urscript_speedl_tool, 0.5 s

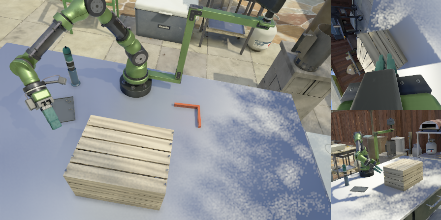R -302 652 427, 48 66 -58, -50 75 43, 11. Camera 840, 9 77 63, 99 -12 0

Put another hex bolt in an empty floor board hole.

speedl(in_tool([-0.042, 0.088, -0.048, -0.39, -0.08, -1.14]), a=5)
rq_move(225)
